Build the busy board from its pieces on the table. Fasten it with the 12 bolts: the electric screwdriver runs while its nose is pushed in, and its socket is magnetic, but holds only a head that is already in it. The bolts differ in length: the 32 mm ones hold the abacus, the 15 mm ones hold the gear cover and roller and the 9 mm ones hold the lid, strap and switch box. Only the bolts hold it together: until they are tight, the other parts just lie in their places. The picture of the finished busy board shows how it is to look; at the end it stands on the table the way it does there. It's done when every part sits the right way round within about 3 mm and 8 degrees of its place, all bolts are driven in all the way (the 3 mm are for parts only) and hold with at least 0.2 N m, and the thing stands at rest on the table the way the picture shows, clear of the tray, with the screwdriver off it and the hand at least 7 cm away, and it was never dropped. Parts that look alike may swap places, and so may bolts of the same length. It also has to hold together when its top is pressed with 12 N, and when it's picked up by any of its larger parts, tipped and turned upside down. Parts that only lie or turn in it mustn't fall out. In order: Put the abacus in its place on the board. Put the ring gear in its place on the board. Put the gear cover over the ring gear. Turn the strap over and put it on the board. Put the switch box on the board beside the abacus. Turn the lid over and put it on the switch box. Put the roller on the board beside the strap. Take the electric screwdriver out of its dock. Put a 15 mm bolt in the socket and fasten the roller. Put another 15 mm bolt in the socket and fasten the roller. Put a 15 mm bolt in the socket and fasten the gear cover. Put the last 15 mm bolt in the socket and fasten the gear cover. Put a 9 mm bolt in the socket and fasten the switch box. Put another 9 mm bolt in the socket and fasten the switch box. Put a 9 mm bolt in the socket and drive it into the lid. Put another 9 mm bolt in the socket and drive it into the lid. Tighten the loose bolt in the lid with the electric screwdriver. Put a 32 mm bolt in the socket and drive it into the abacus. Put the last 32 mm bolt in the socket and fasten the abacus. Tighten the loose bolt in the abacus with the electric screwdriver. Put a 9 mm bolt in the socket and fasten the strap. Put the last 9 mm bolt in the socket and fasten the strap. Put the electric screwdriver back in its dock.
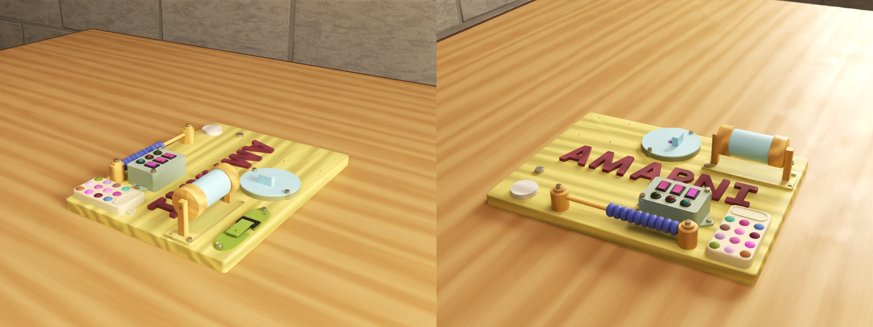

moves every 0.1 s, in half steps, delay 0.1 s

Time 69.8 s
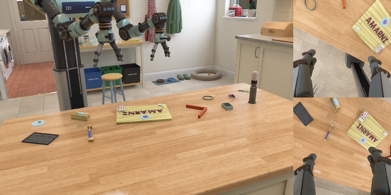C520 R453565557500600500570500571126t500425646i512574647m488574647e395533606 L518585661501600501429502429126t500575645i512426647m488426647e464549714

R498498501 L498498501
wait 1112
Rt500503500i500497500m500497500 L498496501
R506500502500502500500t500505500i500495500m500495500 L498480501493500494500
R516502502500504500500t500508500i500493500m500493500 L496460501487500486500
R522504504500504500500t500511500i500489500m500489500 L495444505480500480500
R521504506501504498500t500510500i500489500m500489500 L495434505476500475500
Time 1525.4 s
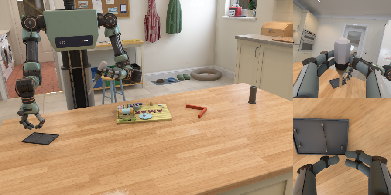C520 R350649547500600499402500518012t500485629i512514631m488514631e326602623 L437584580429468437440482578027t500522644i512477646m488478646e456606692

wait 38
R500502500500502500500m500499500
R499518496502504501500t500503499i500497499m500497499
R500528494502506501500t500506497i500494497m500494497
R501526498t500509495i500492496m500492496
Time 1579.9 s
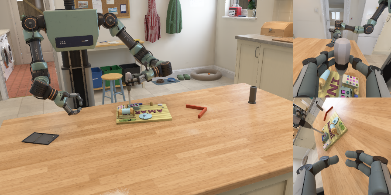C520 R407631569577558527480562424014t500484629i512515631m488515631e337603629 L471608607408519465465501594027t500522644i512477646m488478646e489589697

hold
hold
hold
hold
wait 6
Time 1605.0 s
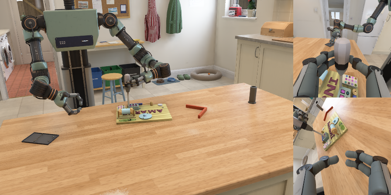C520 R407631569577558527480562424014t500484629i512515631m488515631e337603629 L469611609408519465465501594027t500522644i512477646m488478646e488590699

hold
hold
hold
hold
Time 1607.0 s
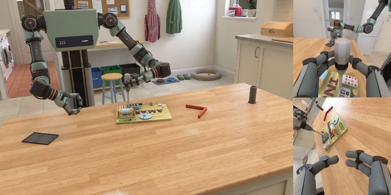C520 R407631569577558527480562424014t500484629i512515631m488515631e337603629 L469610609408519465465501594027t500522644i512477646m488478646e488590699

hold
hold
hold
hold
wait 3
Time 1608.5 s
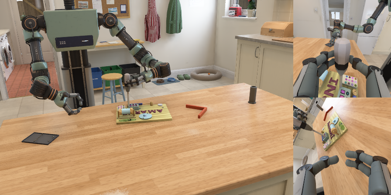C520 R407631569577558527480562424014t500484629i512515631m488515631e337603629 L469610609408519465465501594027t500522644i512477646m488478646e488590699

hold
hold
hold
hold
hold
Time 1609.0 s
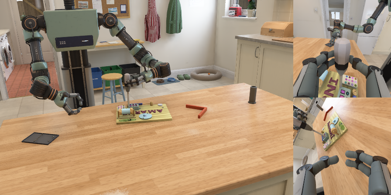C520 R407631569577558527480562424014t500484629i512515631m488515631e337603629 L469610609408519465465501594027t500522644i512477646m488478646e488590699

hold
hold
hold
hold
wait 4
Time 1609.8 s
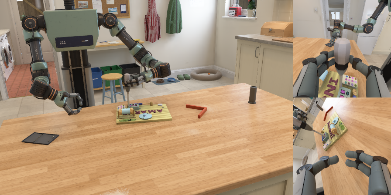C520 R407631569577558527480562424014t500484629i512515631m488515631e337603629 L469610609408519465465501594027t500522644i512477646m488478646e488590699

hold
hold
hold
hold
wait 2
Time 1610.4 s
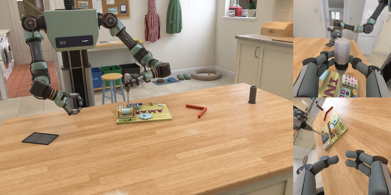C520 R407631569577558527480562424014t500484629i512515631m488515631e337603629 L469610609408519465465501594027t500522644i512477646m488478646e488590699

hold
hold
hold
hold
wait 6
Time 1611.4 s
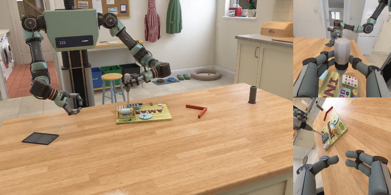C520 R407631569577558527480562424014t500484629i512515631m488515631e337603629 L469610609408519465465501594027t500522644i512477646m488478646e488590699

hold
hold
hold
hold
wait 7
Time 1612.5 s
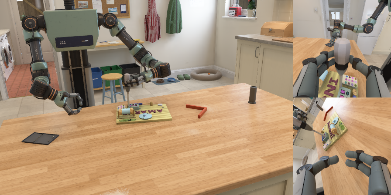C520 R407631569577558527480562424014t500484629i512515631m488515631e337603629 L469610609408519465465501594027t500522644i512477646m488478646e488590699

hold
hold
hold
hold
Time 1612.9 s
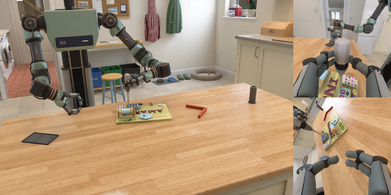C520 R407631569577558527480562424014t500484629i512515631m488515631e337603629 L469610609408519465465501594027t500522644i512477646m488478646e488590699

hold
hold
hold
hold
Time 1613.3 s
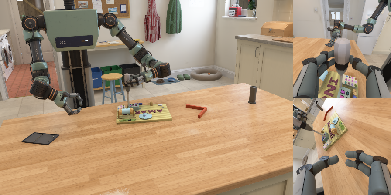C520 R407631569577558527480562424014t500484629i512515631m488515631e337603629 L469610609408519465465501594027t500522644i512477646m488478646e488590699

hold
hold
hold
hold
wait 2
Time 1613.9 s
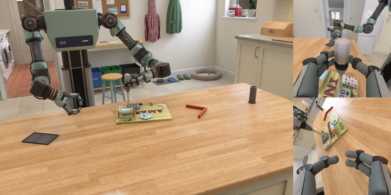C520 R407631569577558527480562424014t500484629i512515631m488515631e337603629 L469610609408519465465501594027t500522644i512477646m488478646e488590699

hold
hold
hold
hold
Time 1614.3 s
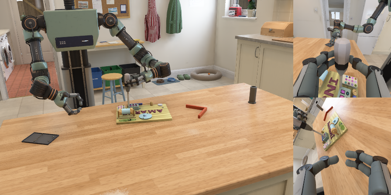C520 R407631569577558527480562424014t500484629i512515631m488515631e337603629 L469610609408519465465501594027t500522644i512477646m488478646e488590699

hold
hold
hold
hold
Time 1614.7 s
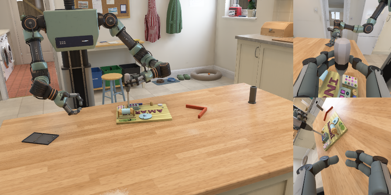C520 R407631569577558527480562424014t500484629i512515631m488515631e337603629 L469610609408519465465501594027t500522644i512477646m488478646e488590699

hold
hold
hold
hold
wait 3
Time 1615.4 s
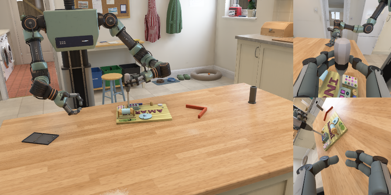C520 R407631569577558527480562424014t500484629i512515631m488515631e337603629 L469610609408519465465501594027t500522644i512477646m488478646e488590699

hold
hold
hold
hold
hold
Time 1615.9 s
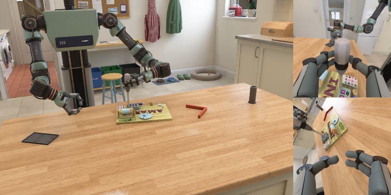C520 R407631569577558527480562424014t500484629i512515631m488515631e337603629 L469610609408519465465501594027t500522644i512477646m488478646e488590699

hold
hold
hold
hold
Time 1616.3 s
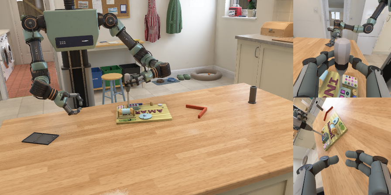C520 R407631569577558527480562424014t500484629i512515631m488515631e337603629 L469610609408519465465501594027t500522644i512477646m488478646e488590699

hold
hold
hold
hold
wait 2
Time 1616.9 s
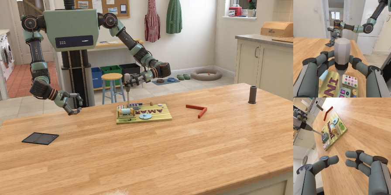C520 R407631569577558527480562424014t500484629i512515631m488515631e337603629 L469610609408519465465501594027t500522644i512477646m488478646e488590699

hold
L498498501
L498500501
L498500501
L498500501
L498500501
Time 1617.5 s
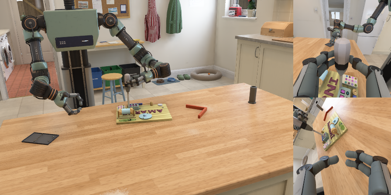C520 R407631569577558527480562424014t500484629i512515631m488515631e337603629 L469611609408519465465501594027t500522644i512477646m488478646e488590699

L497500503
hold
L498496501
hold
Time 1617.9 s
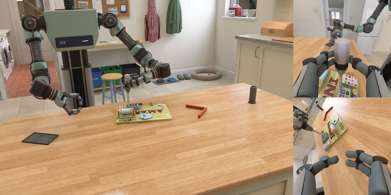C520 R407631569577558527480562424014t500484629i512515631m488515631e337603629 L469611609408519465465501594027t500522644i512477646m488478646e488590699

hold
hold
hold
hold
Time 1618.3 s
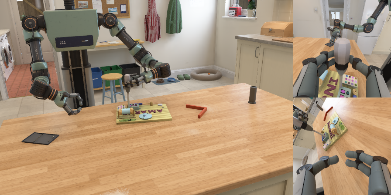C520 R407631569577558527480562424014t500484629i512515631m488515631e337603629 L469611609408519465465501594027t500522644i512477646m488478646e488590699

hold
hold
hold
hold
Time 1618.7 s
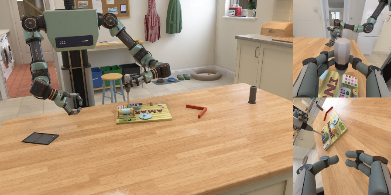C520 R407631569577558527480562424014t500484629i512515631m488515631e337603629 L469611609408519465465501594027t500522644i512477646m488478646e488590699

hold
hold
hold
hold
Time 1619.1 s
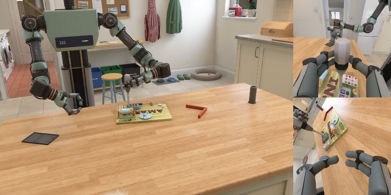C520 R407631569577558527480562424014t500484629i512515631m488515631e337603629 L469611609408519465465501594027t500522644i512477646m488478646e488590699

hold
L498498501
L498502501
L498506501
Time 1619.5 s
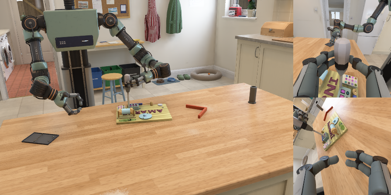C520 R407631569577558527480562424014t500484629i512515631m488515631e337603629 L469611609408519465465501594027t500522644i512477646m488478646e488590699

L498508501
hold
hold
hold
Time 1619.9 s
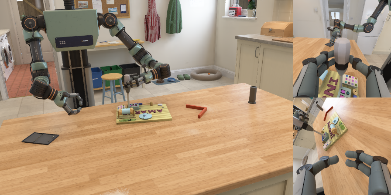C520 R407631569577558527480562424014t500484629i512515631m488515631e337603629 L469612609408519465465502594027t500522644i512477646m488478646e487590698

L499504502
hold
L498506501
hold
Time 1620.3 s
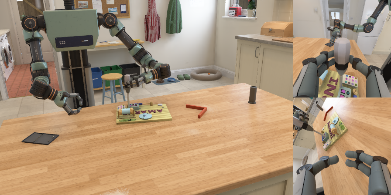C520 R407631569577558527480562424014t500484629i512515631m488515631e337603629 L469612609408519465465501594027t500522644i512477646m488478646e487590698

hold
hold
hold
hold
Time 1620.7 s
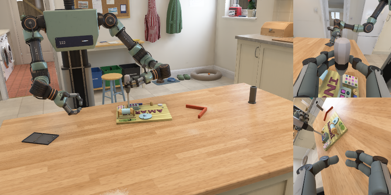C520 R407631569577558527480562424014t500484629i512515631m488515631e337603629 L469612609408519465465502594027t500522644i512477646m488478646e487590698

hold
hold
L499506502
hold
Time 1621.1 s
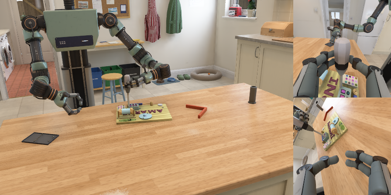C520 R407631569577558527480562424014t500484629i512515631m488515631e337603629 L469612609408519465465501594027t500522644i512477646m488478646e487590698

hold
hold
hold
hold
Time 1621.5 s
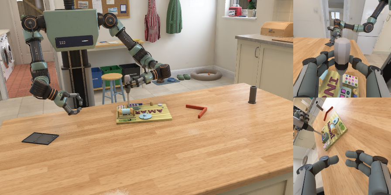C520 R407631569577558527480562424014t500484629i512515631m488515631e337603629 L469612609408519465465502594027t500522644i512477646m488478646e487590698

L497506503
hold
hold
hold
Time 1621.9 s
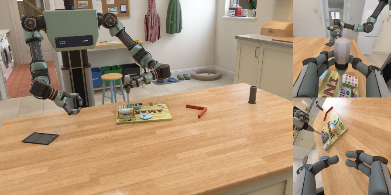C520 R407631569577558527480562424014t500484629i512515631m488515631e337603629 L469612609408519465465502594027t500522644i512477646m488478646e487591698

hold
hold
hold
L499506502
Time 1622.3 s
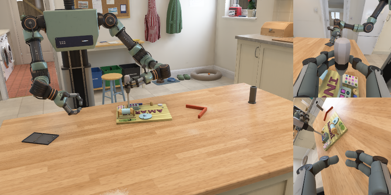C520 R407631569577558527480562424014t500484629i512515631m488515631e337603629 L469612609408519465465502594027t500522644i512477646m488478646e487591698

hold
hold
hold
hold
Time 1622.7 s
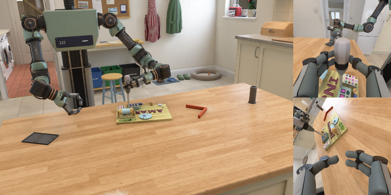C520 R407631569577558527480562424014t500484629i512515631m488515631e337603629 L469613609408519465465502594027t500522644i512477646m488478646e487591698

L498506501
hold
hold
hold
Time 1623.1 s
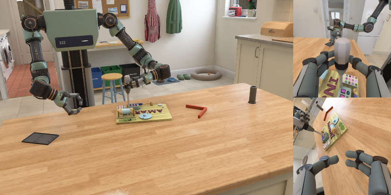C520 R407631569577558527480562424014t500484629i512515631m488515631e337603629 L469613609408519465465502594027t500522644i512477646m488478646e487591698

hold
hold
L499506502t500469484
Lt500467483i500523492m500522492
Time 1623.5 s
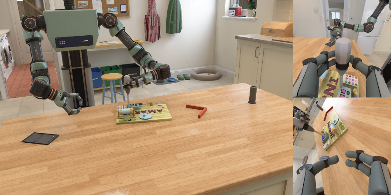C520 R407631569577558527480562424014t500484629i512515631m488515631e337603629 L469613609408519465464502593027t500524645i512479645m488479645e487591698

Lt500467483i500524491m500523491
Li500525490m500524490
Lm500525490
Lt500469484
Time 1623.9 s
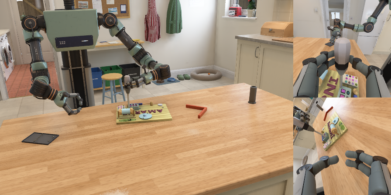C520 R407631569577558527480562424014t500484629i512515631m488515631e337603629 L469613609408519465465502594027t500522645i512477646m488478646e487591698

hold
hold
hold
hold
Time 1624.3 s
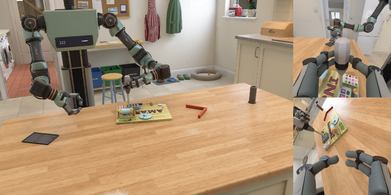C520 R407631569577558527480562424014t500484629i512515631m488515631e337603629 L469613609408519465465502594027t500522644i512477646m488478646e487591698

hold
L499504502501498498500
L499500504501494498500
L499496504502490501500
L497496503502490501500
L497496503501492498500
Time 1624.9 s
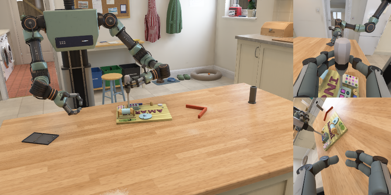C520 R407631569577558527480562424014t500484629i512515631m488515631e337603629 L469612609410519461461501592027t500522644i512477646m488478646e488590701

L497496503500492500500
L497496503500494500500
L499496502500500500500
L498496501500506500500
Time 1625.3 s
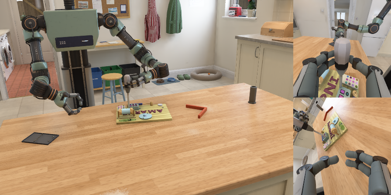C520 R407631569577558527480562424014t500484629i512515631m488515631e337603629 L469612609412519457456501590027t500522644i512477646m488478646e488589705

L498496499498508499500
L498494499
L498494501500500500500
L497494503500494500500
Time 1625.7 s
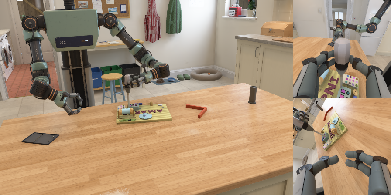C520 R407631569577558527480562424014t500484629i512515631m488515631e337603629 L469612609410519460460502591027t500522644i512477646m488478646e488589702

L497494503500492500500
hold
L498494501500502500500
L498494501500506500500
